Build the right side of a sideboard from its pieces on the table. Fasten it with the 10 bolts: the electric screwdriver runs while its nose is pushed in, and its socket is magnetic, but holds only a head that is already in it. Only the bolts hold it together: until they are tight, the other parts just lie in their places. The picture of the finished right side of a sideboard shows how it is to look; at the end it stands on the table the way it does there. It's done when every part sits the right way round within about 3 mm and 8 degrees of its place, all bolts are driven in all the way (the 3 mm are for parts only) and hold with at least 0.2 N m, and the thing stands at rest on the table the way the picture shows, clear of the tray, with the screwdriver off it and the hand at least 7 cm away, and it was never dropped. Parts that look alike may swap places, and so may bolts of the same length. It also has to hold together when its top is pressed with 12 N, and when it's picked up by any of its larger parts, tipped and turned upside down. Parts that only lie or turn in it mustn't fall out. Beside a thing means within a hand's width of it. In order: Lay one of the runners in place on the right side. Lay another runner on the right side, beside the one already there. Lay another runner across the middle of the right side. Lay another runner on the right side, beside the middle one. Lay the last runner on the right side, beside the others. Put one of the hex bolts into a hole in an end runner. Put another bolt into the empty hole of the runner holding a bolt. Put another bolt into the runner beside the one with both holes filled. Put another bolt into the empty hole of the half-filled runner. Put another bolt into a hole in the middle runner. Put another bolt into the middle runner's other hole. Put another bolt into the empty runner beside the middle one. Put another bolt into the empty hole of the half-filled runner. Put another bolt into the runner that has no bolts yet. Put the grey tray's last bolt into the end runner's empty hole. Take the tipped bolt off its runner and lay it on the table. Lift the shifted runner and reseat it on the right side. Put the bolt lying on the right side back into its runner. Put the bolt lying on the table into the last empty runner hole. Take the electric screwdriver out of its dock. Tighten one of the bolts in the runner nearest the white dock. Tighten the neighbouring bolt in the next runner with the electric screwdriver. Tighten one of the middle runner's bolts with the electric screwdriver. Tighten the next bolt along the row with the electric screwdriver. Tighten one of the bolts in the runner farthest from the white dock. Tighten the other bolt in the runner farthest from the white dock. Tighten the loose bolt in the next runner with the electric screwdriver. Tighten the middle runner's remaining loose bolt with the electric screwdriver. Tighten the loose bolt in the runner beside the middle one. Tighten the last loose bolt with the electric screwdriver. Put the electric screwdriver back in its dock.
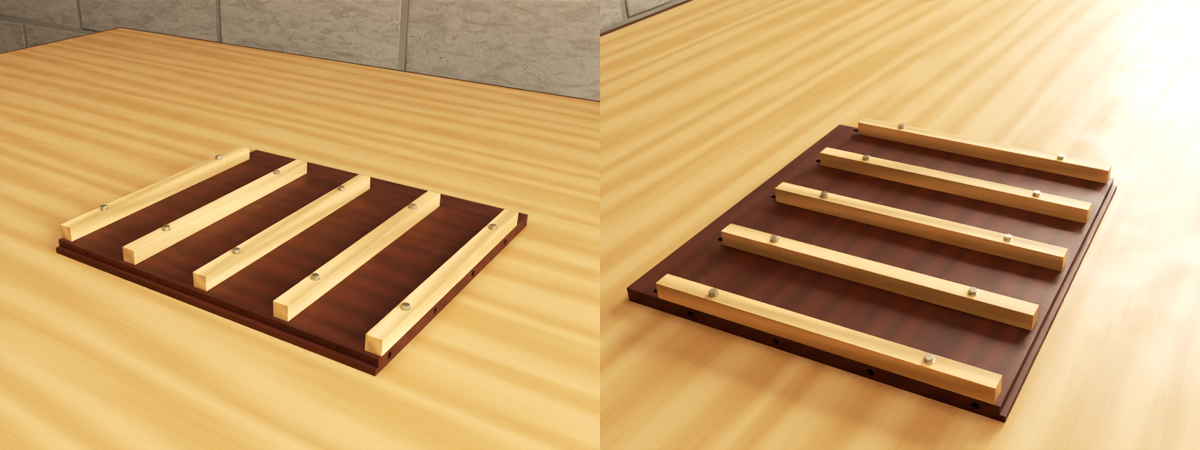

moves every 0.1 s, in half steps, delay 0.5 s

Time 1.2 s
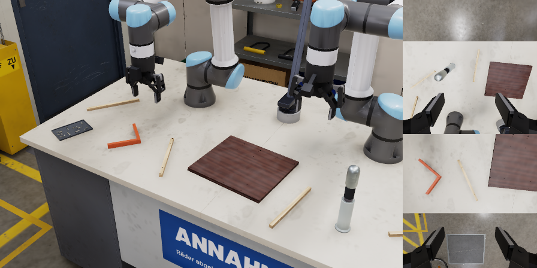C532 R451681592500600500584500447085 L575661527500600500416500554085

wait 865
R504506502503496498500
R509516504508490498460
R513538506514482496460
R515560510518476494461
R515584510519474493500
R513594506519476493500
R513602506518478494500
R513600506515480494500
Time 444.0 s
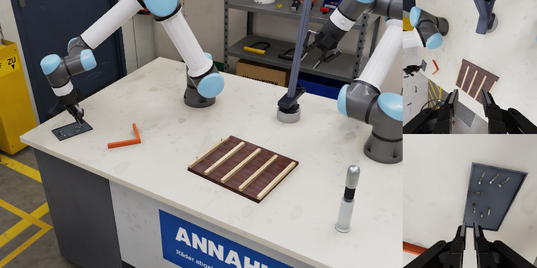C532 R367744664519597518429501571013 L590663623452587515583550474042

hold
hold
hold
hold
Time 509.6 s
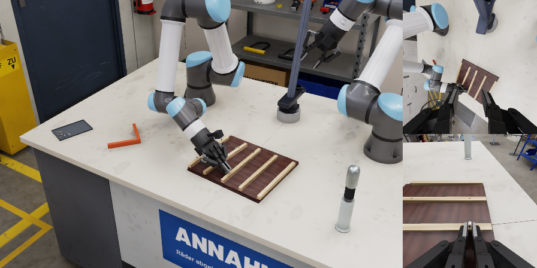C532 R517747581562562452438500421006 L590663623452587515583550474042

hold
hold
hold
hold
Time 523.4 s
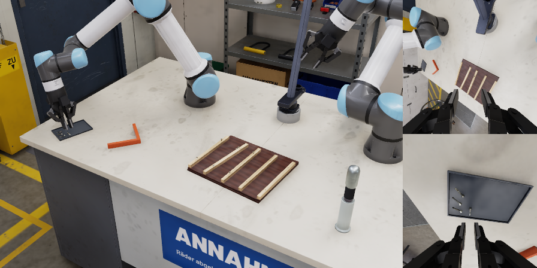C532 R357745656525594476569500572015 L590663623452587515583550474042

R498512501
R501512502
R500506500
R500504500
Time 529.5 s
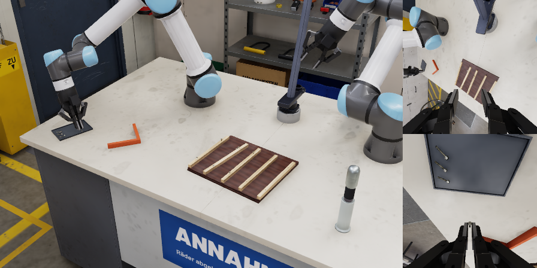C532 R377739646521596480572499569006 L590663623453587515583550474042

R589494447519498517500
R590498449519498517500
R590496451519498517500
R591496450518498515500
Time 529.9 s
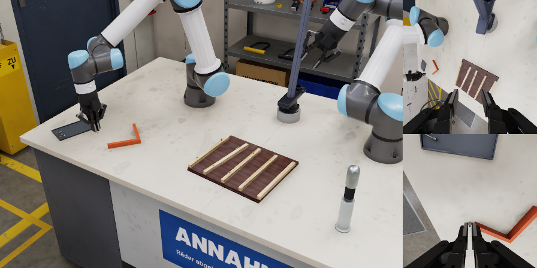C532 R396736634507600496572498569006 L590663623453587515583550474042

R590498449516498516500
R592502448516496516500
R590504449515496514500
R590506449514498512500
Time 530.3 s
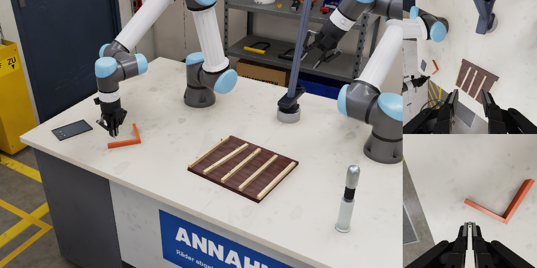C532 R416735623493599510571497570006 L590663623453587515583550474042

R588508448514498512500
R588510448514496512500
R589510450514496512500
R589508450513498513500
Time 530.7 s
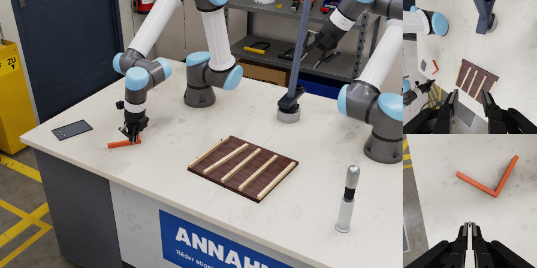C532 R436735611481596522570497571006 L590663623453587515583550474042

R592508448513498513500
R590508449513496513500
R590508449512496512500
R592506448511496510500
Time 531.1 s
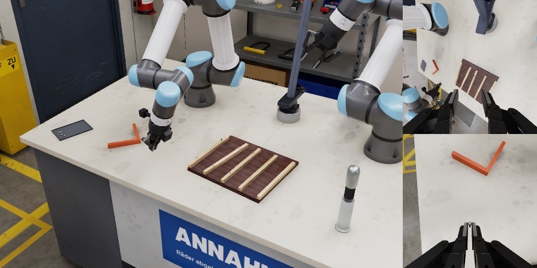C532 R456737600471590532569496573006 L590663623453587515583550474042

R592506448510496513500
R593508449510496513500
R595510448509498511500
R593506449509498511500
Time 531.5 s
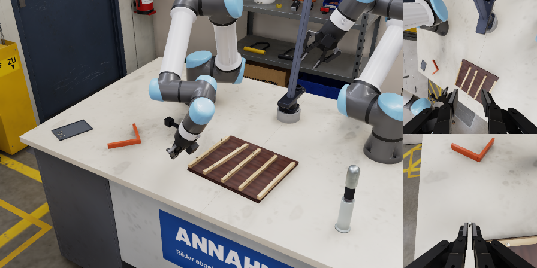C532 R476739589461583539567497574006 L590663623453587515583550474042

R591504450510496513500
R589502450509496511500
R590502449509496511500
R585502452509496511500
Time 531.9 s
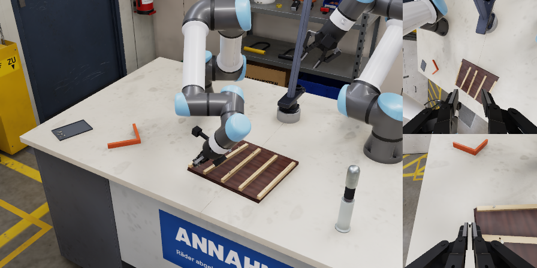C532 R497740577452576543565498576006 L590663623453587515583550474042

R586504453509498511500
R571508467505498509500
R550516486504498507500
R528518497
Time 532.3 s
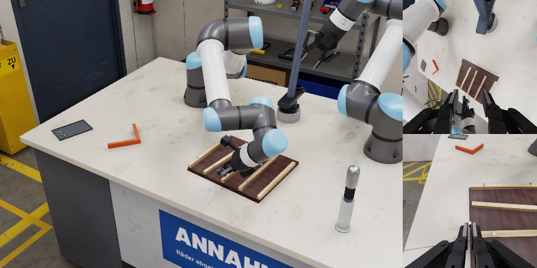C532 R517740566444569546563499578006 L590663623453587515583550474042

R513520502
R501510502
hold
R498500501
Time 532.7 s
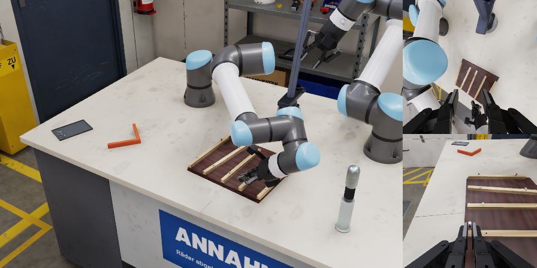C532 R533742559439563547561500579006 L590663623452587515583550474042

hold
hold
hold
hold
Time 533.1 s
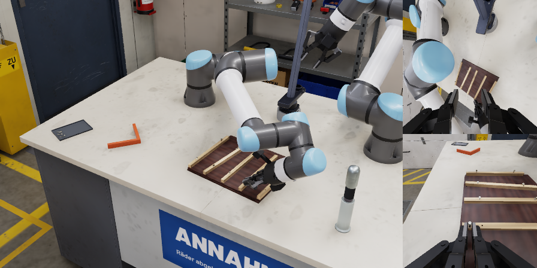C532 R534744559438562548561500579006 L590663623452587515583550474042

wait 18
R501500502
R503500505
R507500512
R509500518
R511502519
R510502517
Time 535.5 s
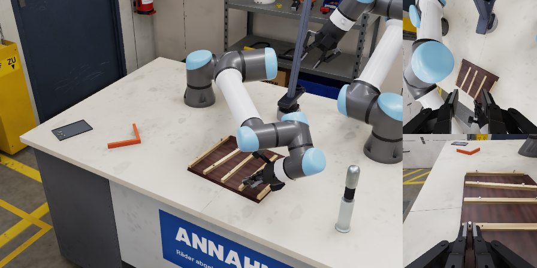C532 R534744560438562548561500579006 L590663623452587515583550474042

R510502513
R508502509
R503504505
R499504503
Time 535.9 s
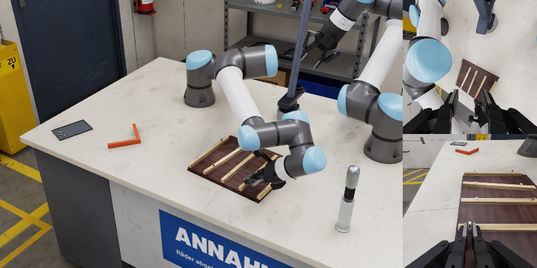C532 R536744563438562548561500579006 L590663623452587515583550474042

R498506501
R500504500
R500504500
R500504500
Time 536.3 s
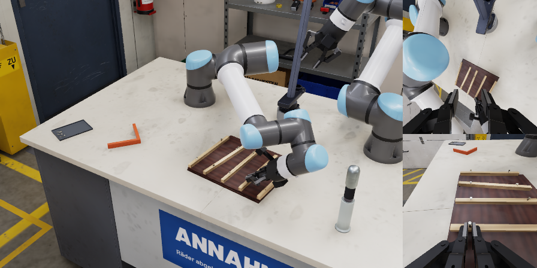C532 R538745565438562548561500579006 L590663623452587515583550474042

R500506500
hold
hold
hold
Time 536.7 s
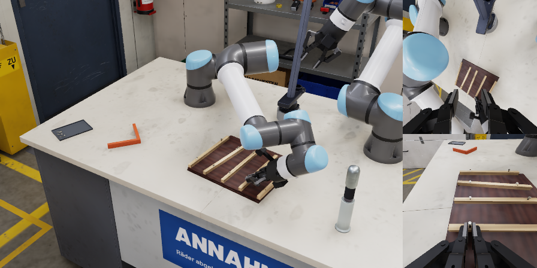C532 R537746565438562548561500579006 L590663623452587515583550474042

hold
hold
hold
hold
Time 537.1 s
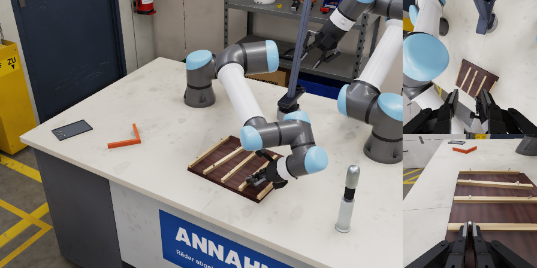C532 R537747565438562548561500579006 L590663623452587515583550474042

hold
hold
hold
hold
R500500500500500500506
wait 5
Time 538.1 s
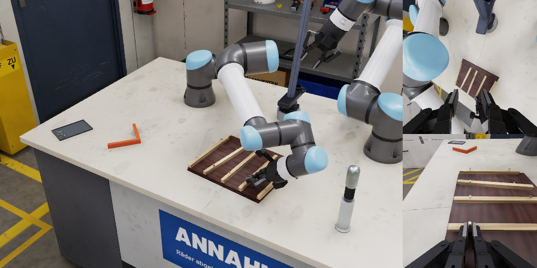C532 R537747565438563548561500579007 L590663623452587515583550474042

R502496499
R504486495
R504476495498502501500
R489468502497508502500
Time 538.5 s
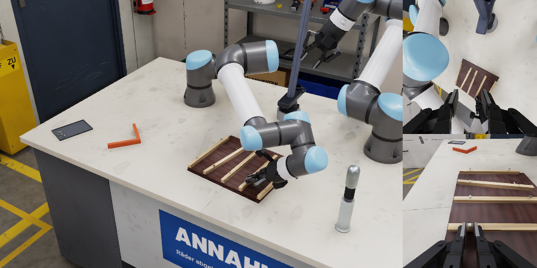C532 R537747565438563548561500579012 L590663623452587515583550474042

R468466512492514502500
R437474528486522504500
R418482542482528506500
R408488548481530507500
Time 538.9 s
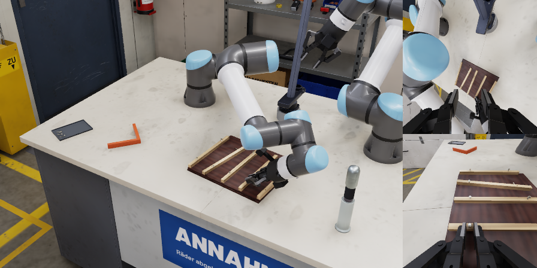C532 R538745565438563548561500579012 L590663623452587515583550474042

R409490547480528505500
R407492546480528505500
R407494544481528507500
R404496546479530508500
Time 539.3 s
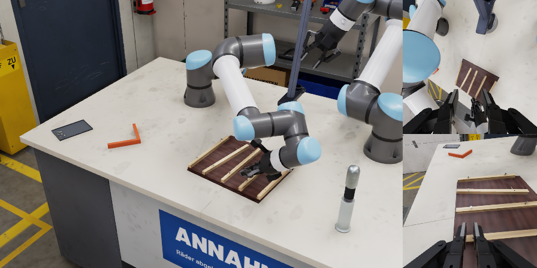C532 R528739569443565551571508570012 L590663623452587515583550474042

R404496546478530506500
R405494547480530505500
R403494548481528507500
R405494547481528507500
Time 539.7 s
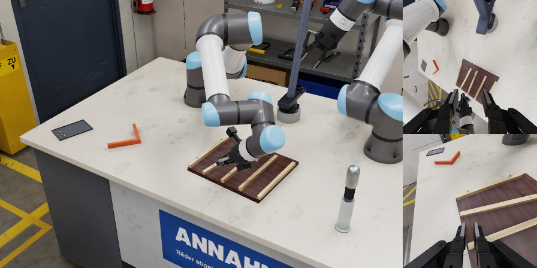C532 R508737579451570553584520551012 L590663623452587515583550474042

R405496547481530507500
R405498547481530507500
R407498546481528507500
R407498546479528508500
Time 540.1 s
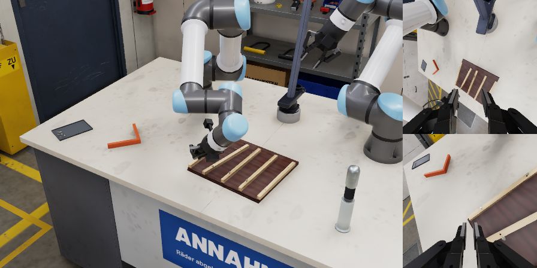C532 R487736590460575552591531526012 L590663623452587515583550474042

R408498548479528508500
R408500548481528507500
R407502546481528507500
R405504547481530507500
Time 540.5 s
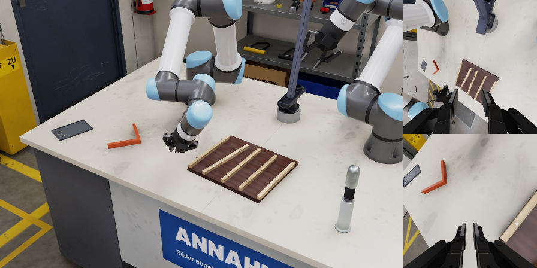C532 R466736600467581549593537500012 L590663623452587515583550474042

R402502547482528509500
R400502548482528509500
R401502549479530508500
R403502548479530508500
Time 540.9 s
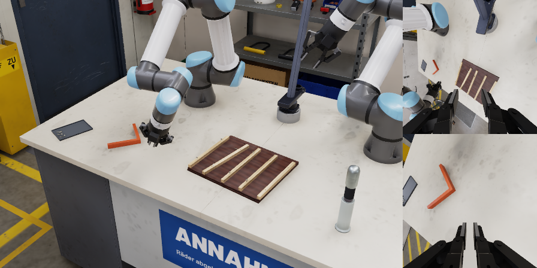C532 R445736611474586543588540474012 L590663623452587515583550474042

R407504546481528507500
R407506546482528509500
R405506547482528509500
R404506546481528507500
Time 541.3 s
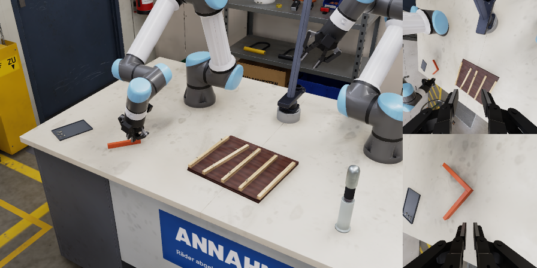C532 R424736621478591535577538449012 L590663623452587515583550474042

R406508545481530507500
R404510546480530510500
R406512545480528510500
R403512544481528507500
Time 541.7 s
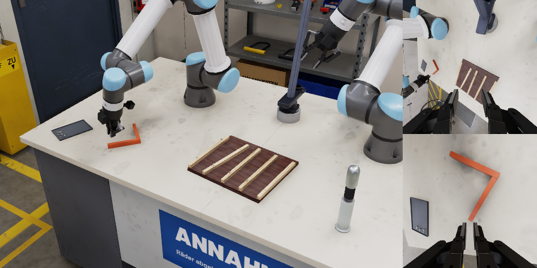C532 R403737632480594526561533428012 L590663623452587515583550474042

R403510544481530507500
R403510544481530507500
R404512546479528508500
R408512545480528510500
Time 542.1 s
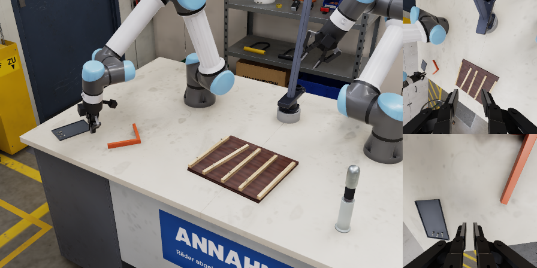C532 R381739642480597517542524412012 L590663623452587515583550474042

R418510542484526507500
R437508531487520505500
R459506517490512503500
R479502508
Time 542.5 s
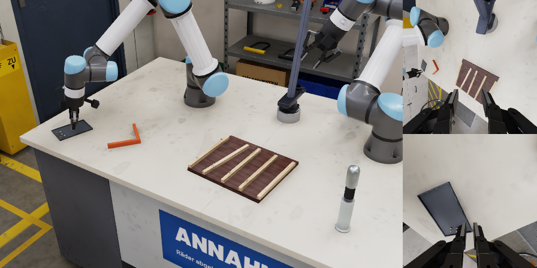C532 R360742651479597507520512403012 L590663623452587515583550474042

hold
hold
hold
hold
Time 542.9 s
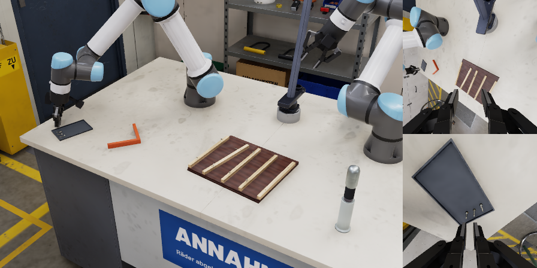C532 R344744660475597500502501400012 L590663623452587515583550474042

hold
hold
hold
hold
hold
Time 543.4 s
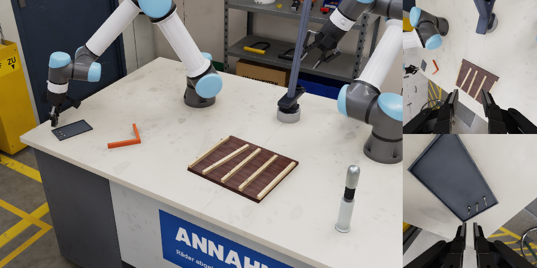C532 R343744660474597499502500400012 L590663623452587515583550474042

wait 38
R500500500501500502500
R503506501501502506500
R507512500500504512497
R510520501499504522500
R514526501500506528500
R515528502502506527500
R513522502501504521500
R505516501500502512500
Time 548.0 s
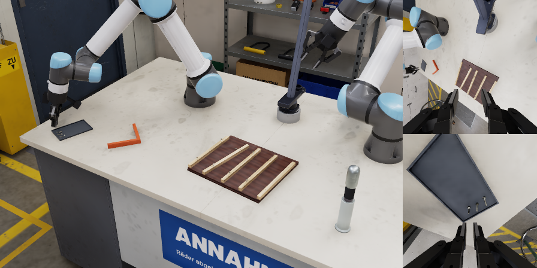C532 R343745660471596500501500400012 L590663623452587515583550474042

R502512499
R500510500
R500508500
hold
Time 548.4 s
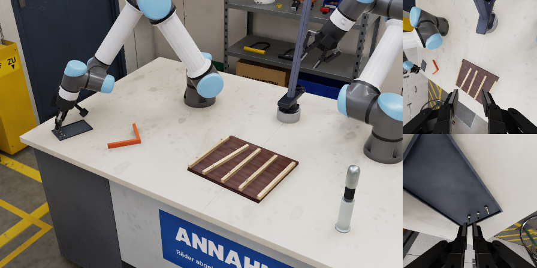C532 R346750661455589502497500400009 L590663623452587515583550474042

R500506500500500500500
R500506500500500500495
hold
hold
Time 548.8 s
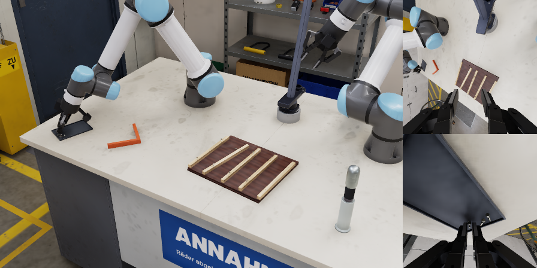C532 R347752661452588502496500400009 L590663623452587515583550474042

hold
hold
hold
hold
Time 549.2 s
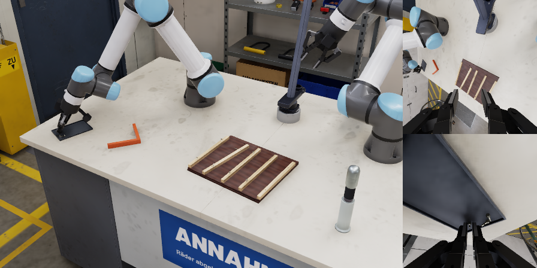C532 R347752661451587502496500400006 L590663623452587515583550474042

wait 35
R501500502
R503490501
R516476495498502497500
R541462490497504490500
R566456482496504486500
R587458474494506482500
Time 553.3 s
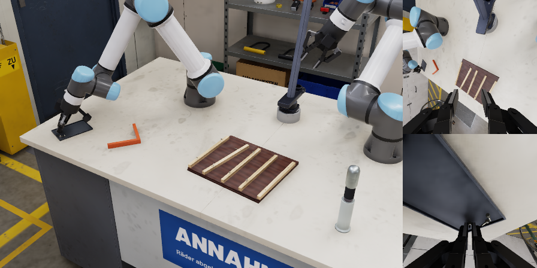C532 R347752661451587502496500400006 L590663623452587515583550474042

R598464469495508480500
R601468470494508478500
R600472468493508476500
R602476467493508476500
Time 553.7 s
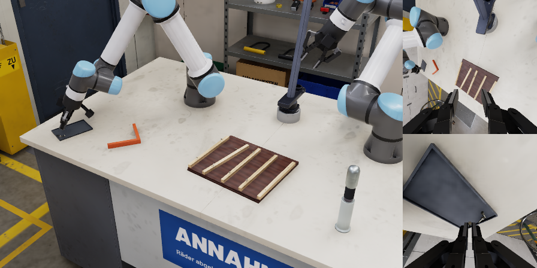C532 R355745658457590501494498400006 L590663623452587515583550474042

R603480466493508476500
R607482464493508476500
R609488463493508476500
R607492464493508476500
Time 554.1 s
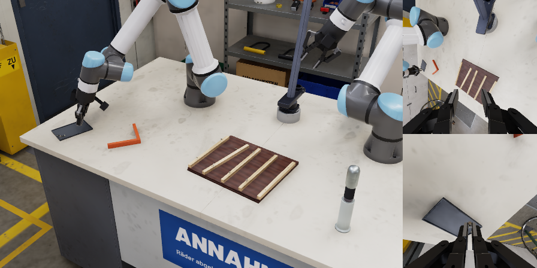C532 R376738652470595498488494401006 L590663623452587515583550474042

R607496464493508476500
R607500464493508476500
R609500463491508477500
R609502463491508477500
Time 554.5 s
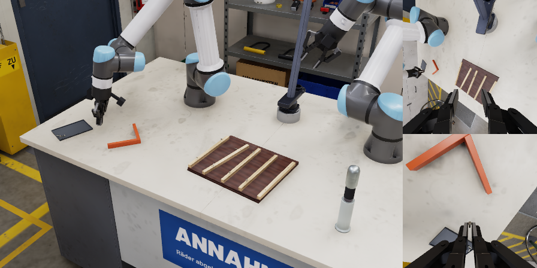C532 R399734644485599495480492402006 L590663623452587515583550474042

R607502464491508477500
R605504465491508477500
R607504464493508476500
R606506463493506476500
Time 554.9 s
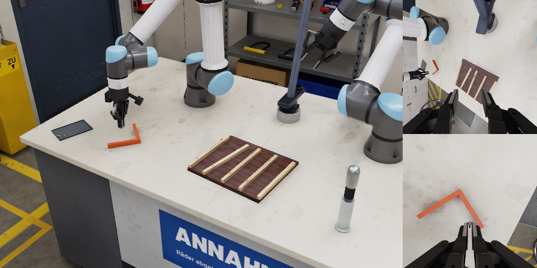C532 R422734637500599490473490404006 L590663623452587515583550474042

R606506463491506477500
R604506464491508477500
R604506464491508477500
R607506464489508478500
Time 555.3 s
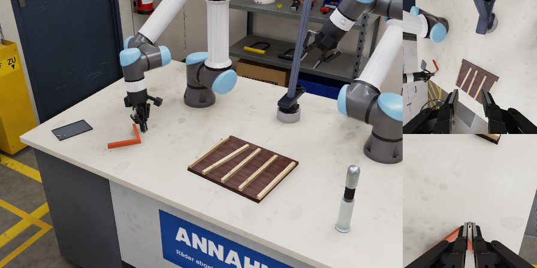C532 R445734629515598484465490407006 L590663623452587515583550474042

R607506464489508478500
R608506466491508477500
R605508465491508477500
R605510465489508478500
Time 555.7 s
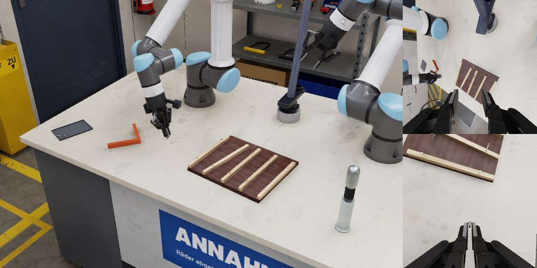C532 R468736621529593478459491409006 L590663623452587515583550474042

R605508465489506478500
R606508467489506478500
R603506466489508478500
R606504463488508477500
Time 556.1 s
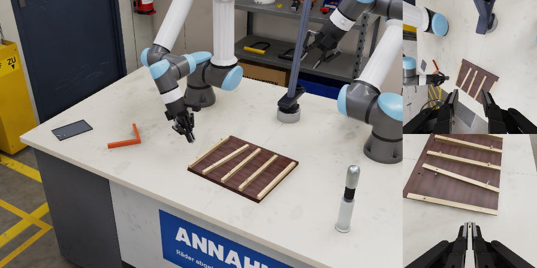C532 R491737614540587470452492413006 L590663623452587515583550474042

R606504463488508477500
R604504464491508477500
R601504466491508477500
R597504468489506478500
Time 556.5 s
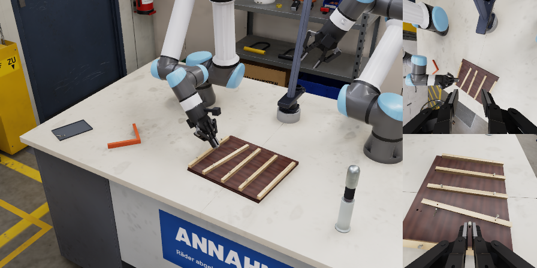C532 R514739606550578463447494416006 L590663623452587515583550474042

R585508475490506480500
R565514487492504486500
R539518495495502491500
R519518500
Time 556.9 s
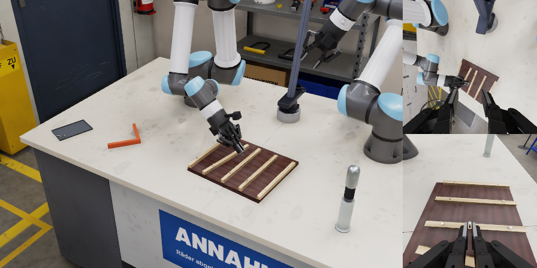C532 R536740599559567455441498419006 L590663623452587515583550474042

R508512502498500497500
hold
R500502500
hold
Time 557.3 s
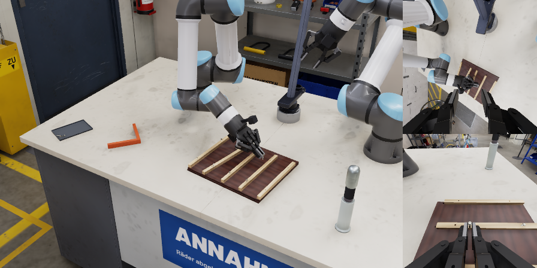C532 R550742595563560451439500421006 L590663623452587515583550474042

hold
hold
hold
hold
